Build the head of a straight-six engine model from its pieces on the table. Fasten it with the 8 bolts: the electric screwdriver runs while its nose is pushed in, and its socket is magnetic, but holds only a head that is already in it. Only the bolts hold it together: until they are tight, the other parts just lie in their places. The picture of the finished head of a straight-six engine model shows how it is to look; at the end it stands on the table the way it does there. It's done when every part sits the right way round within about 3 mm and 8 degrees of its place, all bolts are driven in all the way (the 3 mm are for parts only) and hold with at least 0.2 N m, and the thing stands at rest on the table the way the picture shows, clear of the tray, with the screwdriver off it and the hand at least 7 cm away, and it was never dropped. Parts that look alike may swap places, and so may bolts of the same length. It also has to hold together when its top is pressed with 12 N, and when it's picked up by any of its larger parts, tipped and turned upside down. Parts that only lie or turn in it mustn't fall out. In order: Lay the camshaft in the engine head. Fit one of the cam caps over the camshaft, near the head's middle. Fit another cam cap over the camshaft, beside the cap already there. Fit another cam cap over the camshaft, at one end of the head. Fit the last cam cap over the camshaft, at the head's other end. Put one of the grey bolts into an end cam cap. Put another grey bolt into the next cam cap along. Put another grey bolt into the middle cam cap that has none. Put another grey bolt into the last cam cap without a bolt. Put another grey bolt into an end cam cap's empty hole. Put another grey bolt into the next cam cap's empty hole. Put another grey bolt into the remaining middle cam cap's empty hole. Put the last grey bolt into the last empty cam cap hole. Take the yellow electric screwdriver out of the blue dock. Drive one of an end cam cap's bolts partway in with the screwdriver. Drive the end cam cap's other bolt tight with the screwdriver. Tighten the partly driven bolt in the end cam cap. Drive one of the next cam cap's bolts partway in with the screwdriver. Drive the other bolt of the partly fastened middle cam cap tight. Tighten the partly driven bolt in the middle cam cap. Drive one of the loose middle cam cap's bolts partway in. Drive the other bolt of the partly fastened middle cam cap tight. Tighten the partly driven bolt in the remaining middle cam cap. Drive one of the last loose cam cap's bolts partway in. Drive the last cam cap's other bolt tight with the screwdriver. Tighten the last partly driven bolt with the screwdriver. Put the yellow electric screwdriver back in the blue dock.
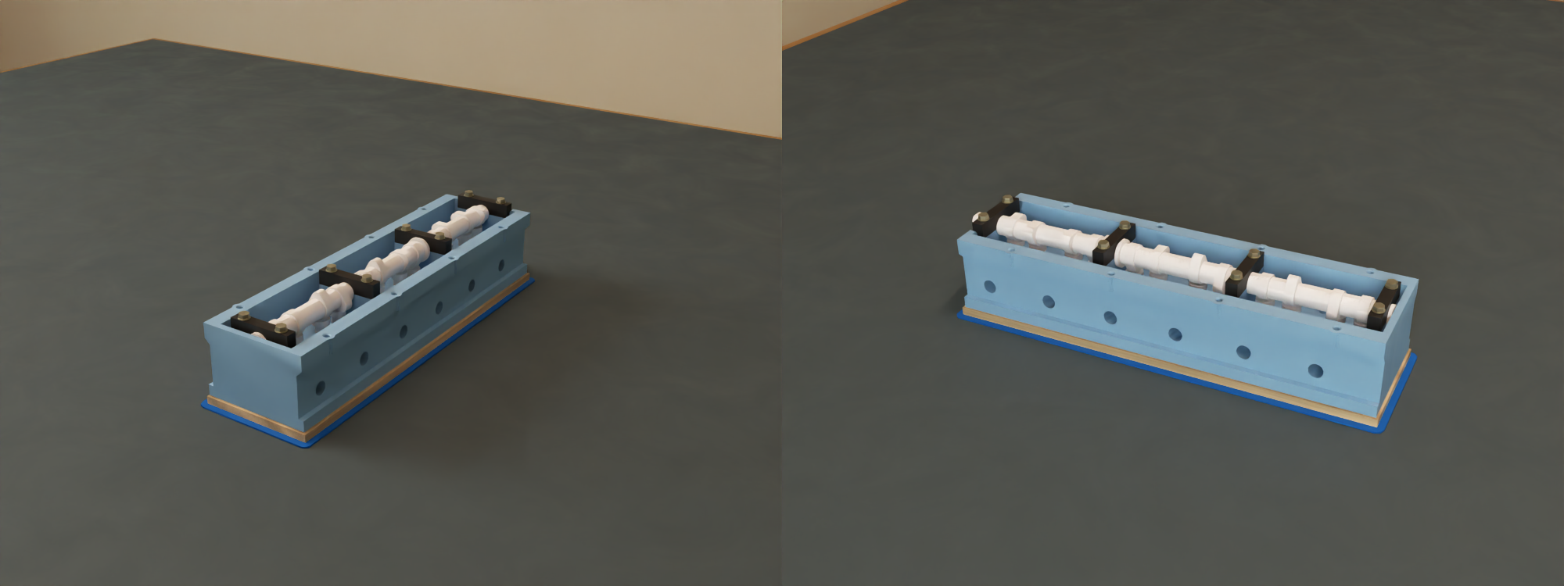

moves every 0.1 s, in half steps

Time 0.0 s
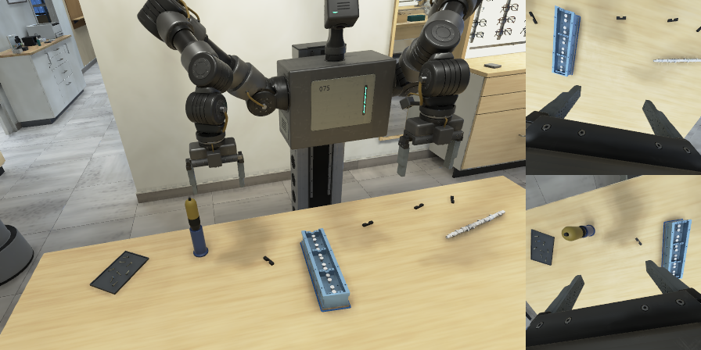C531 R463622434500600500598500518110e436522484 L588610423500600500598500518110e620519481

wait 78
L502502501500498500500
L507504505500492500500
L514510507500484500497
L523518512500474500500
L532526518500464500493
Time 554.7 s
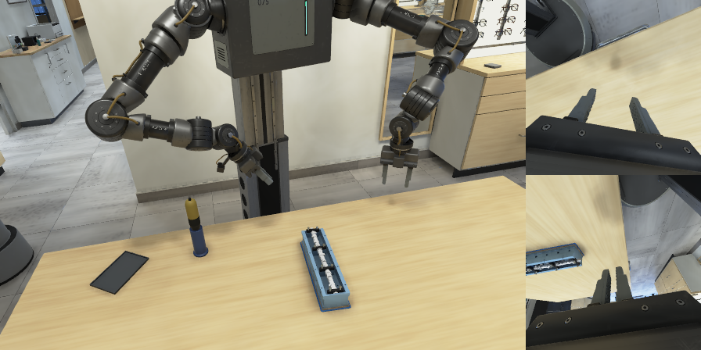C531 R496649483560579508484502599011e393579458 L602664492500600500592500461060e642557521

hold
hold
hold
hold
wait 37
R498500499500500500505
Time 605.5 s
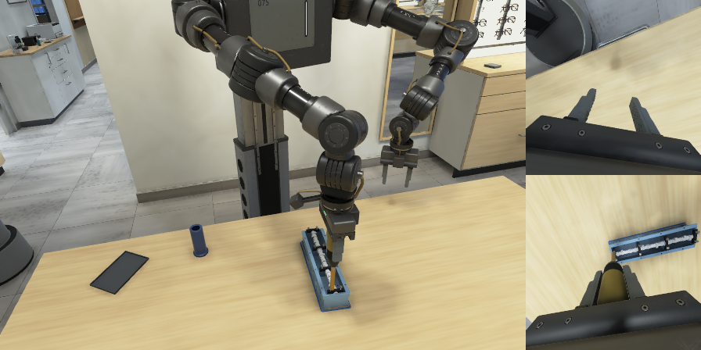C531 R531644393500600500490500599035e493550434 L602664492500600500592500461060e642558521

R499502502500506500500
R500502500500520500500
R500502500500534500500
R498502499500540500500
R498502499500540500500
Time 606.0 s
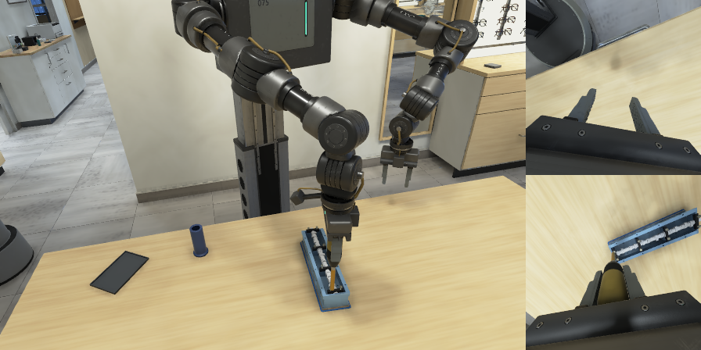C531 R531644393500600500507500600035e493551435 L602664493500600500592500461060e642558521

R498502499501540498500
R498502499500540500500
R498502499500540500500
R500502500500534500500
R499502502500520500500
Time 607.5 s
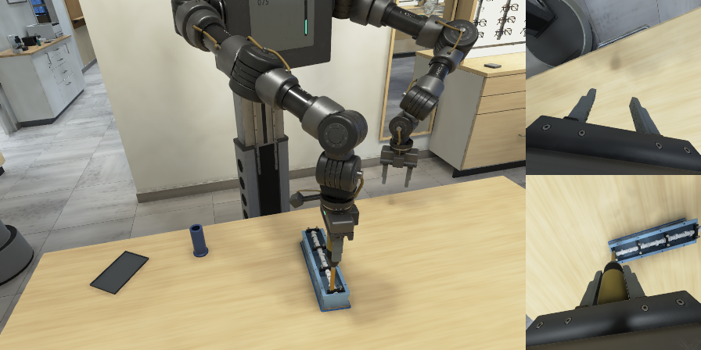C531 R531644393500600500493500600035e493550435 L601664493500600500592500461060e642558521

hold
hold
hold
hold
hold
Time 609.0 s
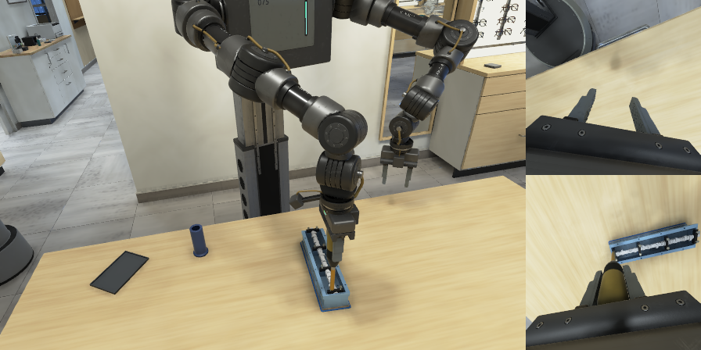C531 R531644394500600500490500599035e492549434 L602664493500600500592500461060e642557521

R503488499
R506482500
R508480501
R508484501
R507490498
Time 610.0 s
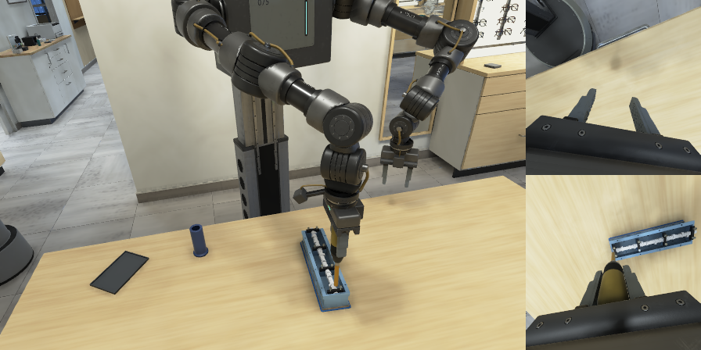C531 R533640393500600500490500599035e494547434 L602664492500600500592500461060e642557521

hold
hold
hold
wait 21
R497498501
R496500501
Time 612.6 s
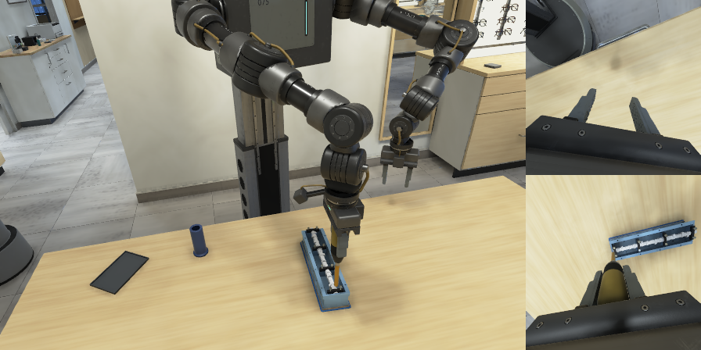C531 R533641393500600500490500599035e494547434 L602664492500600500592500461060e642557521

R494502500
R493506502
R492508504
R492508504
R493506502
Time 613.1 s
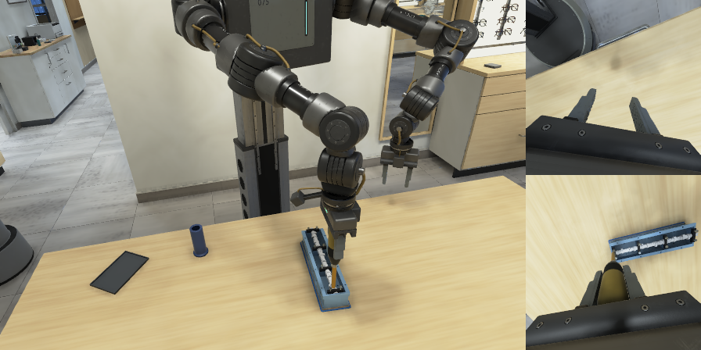C531 R531643393500600500490500599035e492548433 L602664492500600500592500461060e642557521

R497506501
R499504502
R502504501
hold
R500500500
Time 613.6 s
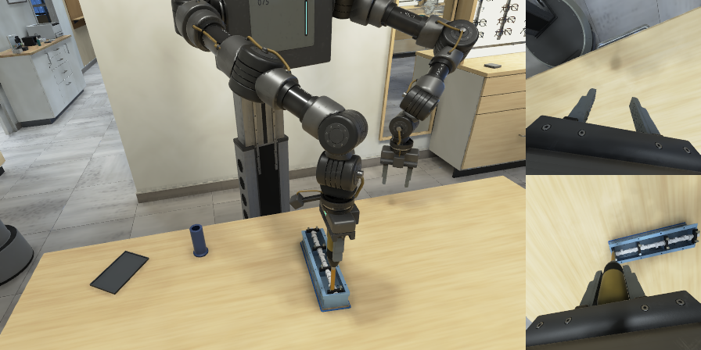C531 R531644394500600500490500599035e493550434 L602664492500600500592500461060e642557521

R498502499500512500500
R498502499500528500500
R498502499500538500500
R498502499500540500500
R498502499502540501500
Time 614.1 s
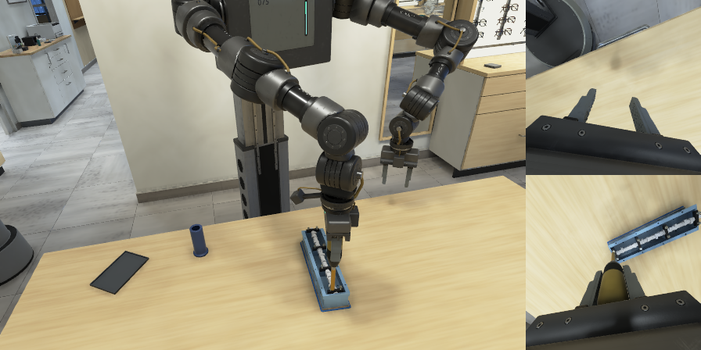C531 R531644393500600500513500599035e493551435 L602664493500600500592500461060e642557521

R497502501502540501500e505506504
R499502502500540500500
R499502502500540500500
R499502502500528500500
hold
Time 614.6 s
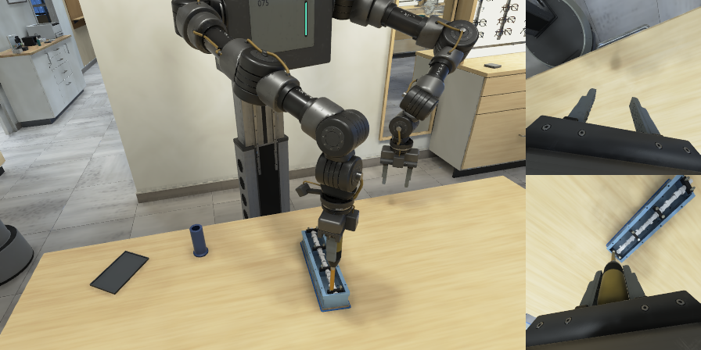C531 R531644393499600500545501589035e494552435 L602664492500600500592500461060e642558521

R500502500500490500500
R499502502500472500500
R499502502500462500500
R498502499501460498500
R498502499501460498500
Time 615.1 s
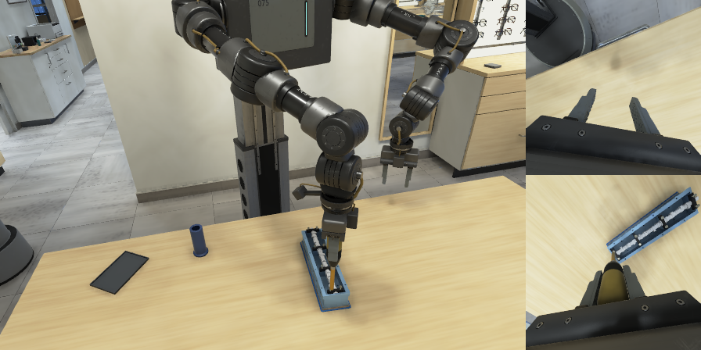C531 R531644394500600500525500597035e492551434 L602664493500600500592500461060e642558521

R500502500500458500500
R500502500499458502500
R500502500499460502500
R500502500500470500500
hold
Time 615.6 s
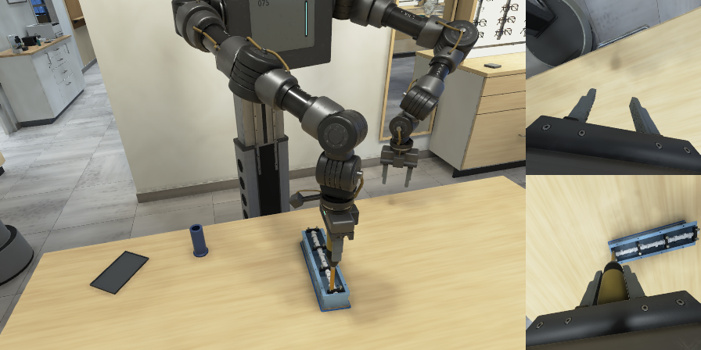C531 R531644394500600500493500600035e492550434 L602664493500600500592500461060e642558521

R498502499500496500500
hold
hold
hold
R500502500
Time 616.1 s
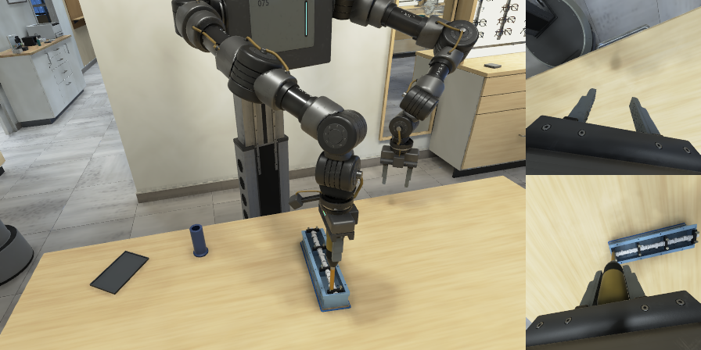C531 R531644394500600500490500599035e492550434 L602664493500600500592500461060e642558521

hold
hold
hold
hold
hold
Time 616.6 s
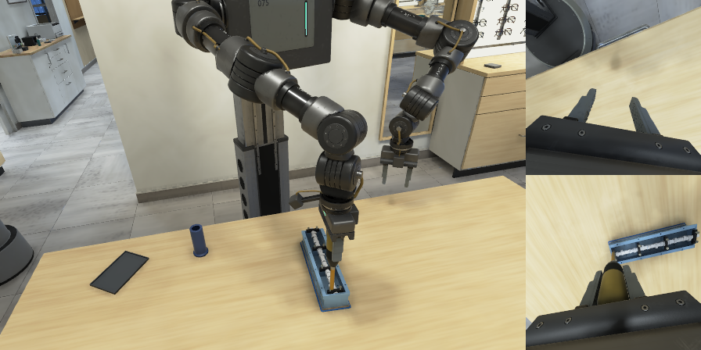C531 R531644394500600500490500599035e492550434 L602664493500600500592500461060e642558521

hold
hold
R500500500
R500496500
R502490501
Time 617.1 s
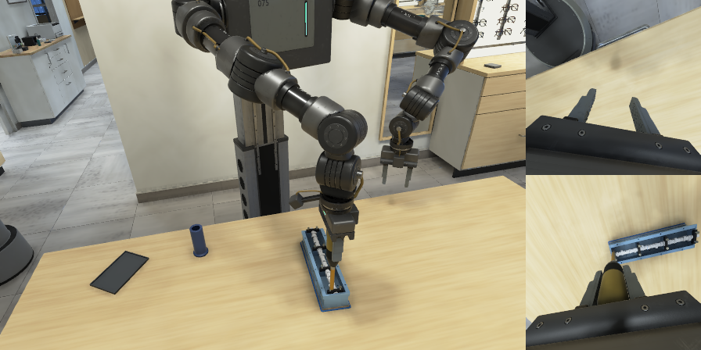C531 R531644394500600500490500599035e492550434 L602664493500600500592500461060e642558521

R504484499
R508482501
R510484501
R509488499
R507492498
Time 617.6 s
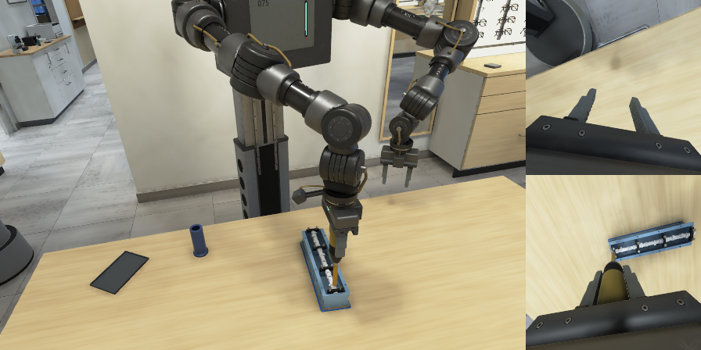C531 R532641394500600500490500599035e494548434 L602664492500600500592500461060e642558521

hold
hold
hold
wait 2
R500498500
hold
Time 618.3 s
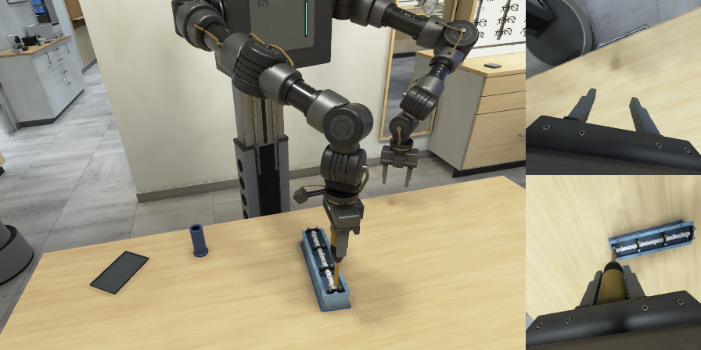C531 R533641393500600500490500599035e494548435 L602664492500600500592500461060e642558521

hold
hold
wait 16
R497498501
R497500501
R495504502
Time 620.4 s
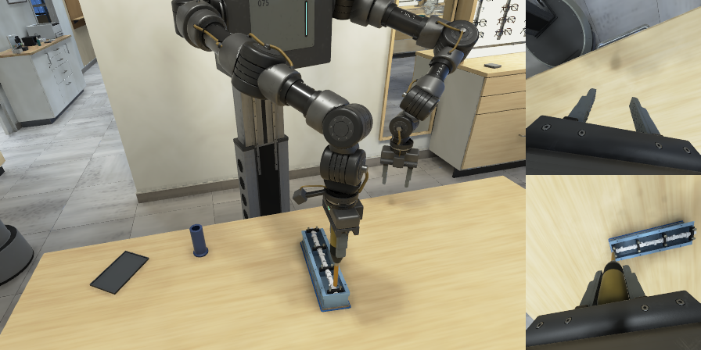C531 R533641393500600500490500599035e494548434 L602664492500600500592500461060e642558521

R492506504
R490506503
R491506501
R496506501
R497506501
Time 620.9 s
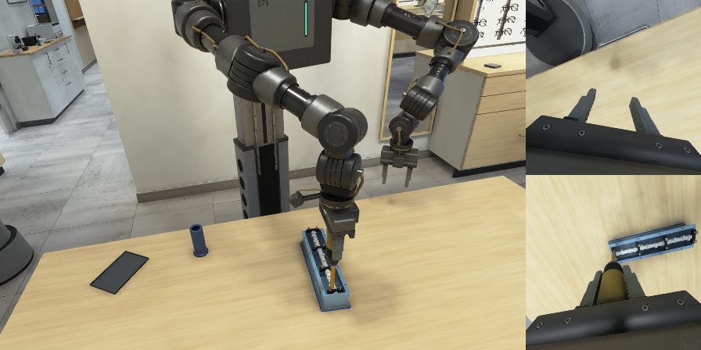C531 R531643394500600500490500599035e491549433 L602664492500600500592500461060e642558521

R499504502
R499502502
R500502500
hold
R499502502500514500500
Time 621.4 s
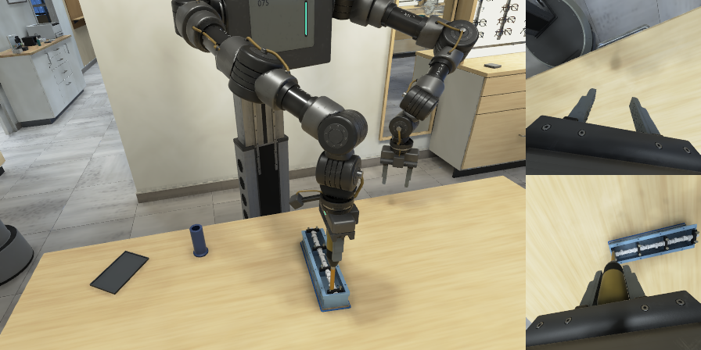C531 R531644394500600500490500600035e492550434 L602664493500600500592500461060e642558521

R498502499500530500500
R498502499500538500500
R499502497500540500500
R498502499500540500500
R498502499500540500500
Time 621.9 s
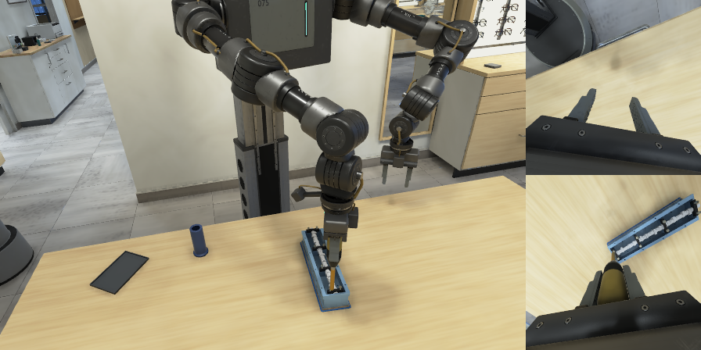C531 R531644393500600500525500597035e493551435 L602664493500600500592500461060e642558521

R497502501500540500500
R497502501500540500500
R498502499500528500500
hold
R500502500500488500500
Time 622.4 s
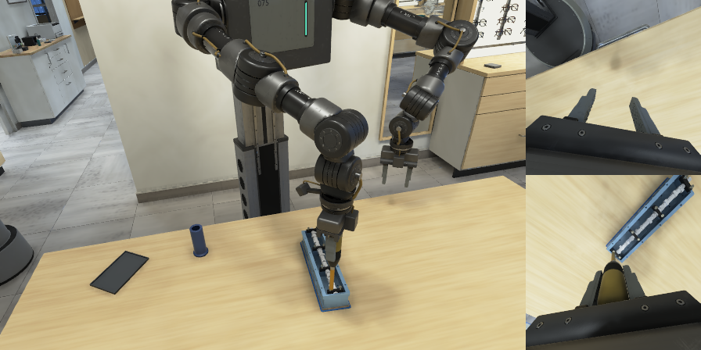C531 R531644394500600500546500589035e493552435 L602664493500600500592500461060e642558521

R500502500500470500500
R501502498500462500500
R503502499500460500500
R503502499500458500500
R503502499500458500500e494490494
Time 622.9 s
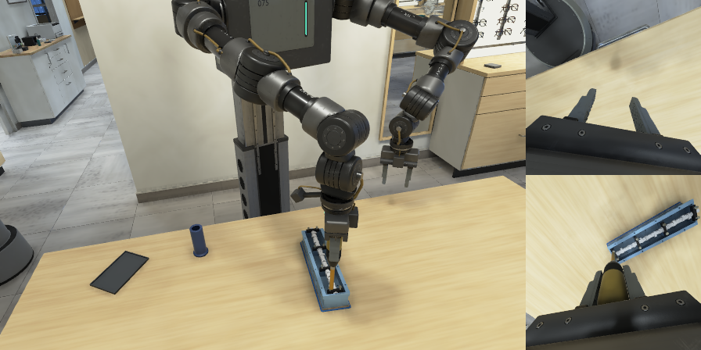C531 R531644394499600500513500599035e494551436 L602664493500600500592500461060e642558521

R503502499498458499500
R500502500500460500500
R498502499501472498500
R499502502
hold
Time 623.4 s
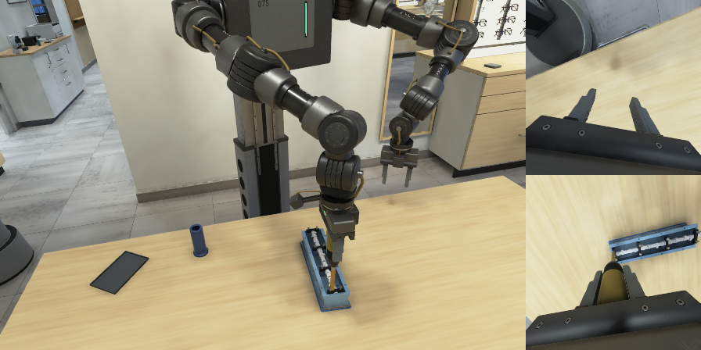C531 R531644393500600500490500599035e492549433 L602664493500600500592500461060e642558521

hold
hold
hold
hold
hold
hold
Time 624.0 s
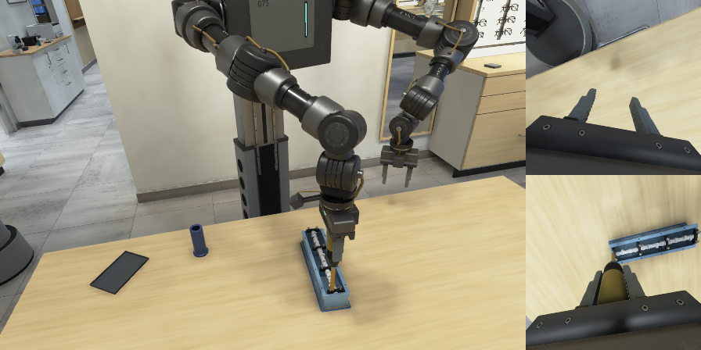C531 R531644393500600500490500599035e491549433 L602664493500600500592500461060e642558521

hold
hold
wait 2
R500500500
R500498500
R502494501
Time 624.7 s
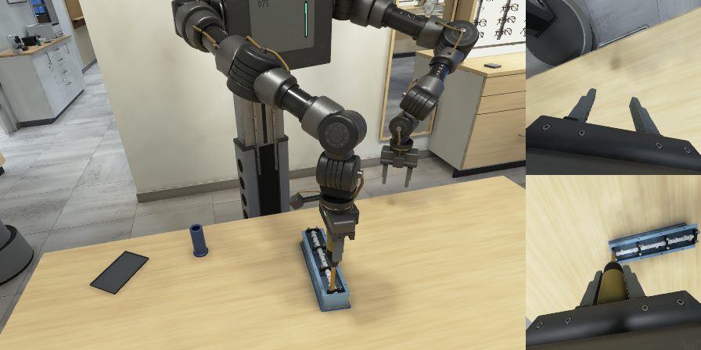C531 R531644393500600500490500599035e491549433 L602664492500600500592500461060e642558521

R503488499
R507482498
R509480499
R511484500
R508490496
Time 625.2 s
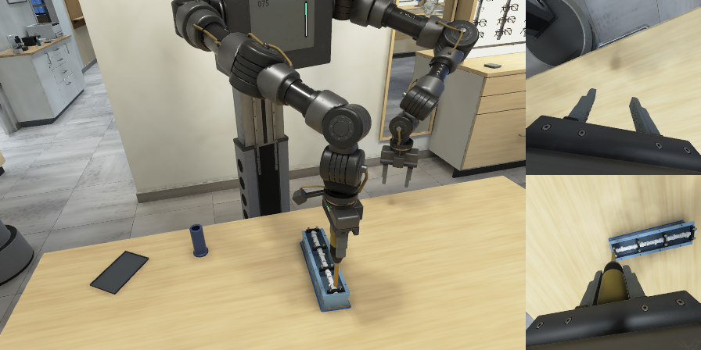C531 R533641393500600500490500599035e493547434 L602664492500600500592500461060e642558521

hold
hold
hold
hold
hold
hold
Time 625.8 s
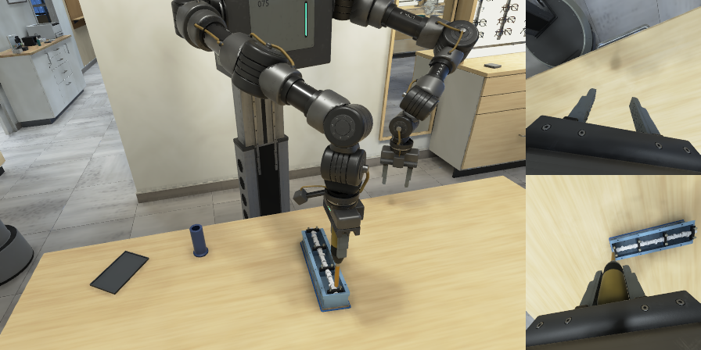C531 R533641393500600500490500599035e494548434 L602664492500600500592500461060e642558521

hold
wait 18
R499498502
R497498503
R492500504
R492504504
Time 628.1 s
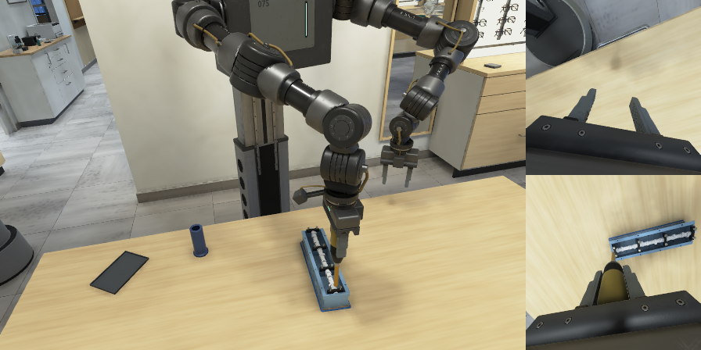C531 R533641393500600500490500599035e493547433 L602664492500600500592500461060e642558521

R490506503
R492506504
R492504504
R492504504
R495504502
